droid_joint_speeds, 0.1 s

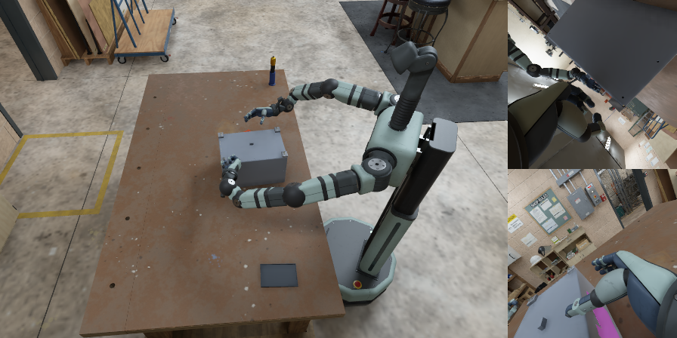R joints 99 -4 -25 54 -63 36 68, 690 -48 223, 11 99 -12, 99 -12 -9, 81, tips 13 -9 104, 17 87 105, 3 85 106, -10 85 103. L joints 82 41 59 41 -49 -58 -152, 677 249 223, 86 -48 -14, 50 86 9, 6, tips 14 -26 91, 15 -53 92, 5 -37 62, -9 -34 55. Torso joints 718. Base. Camera 141 1073 1251, 29 -60 -75, -90 -44 0

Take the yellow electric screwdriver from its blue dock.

[0.00, 0.00, 0.00, 0.00, 0.00, 0.00, 0.00, 0.00, 0.000, 0.000, 0.000, 0.000, 0.000, 0.000, 0.000, 0.000, 0.000, 0.001, 0.011, -0.005, 0.00, 0.00, 0.00, 0.00, 0.00, 0.00, 0.00, 0.93, 0.000, 0.000, 0.000, 0.000, 0.000, 0.000, 0.000, 0.000, 0.000, 0.000, 0.000, 0.000, 0.000, 0.000, 0.000, 0.00]
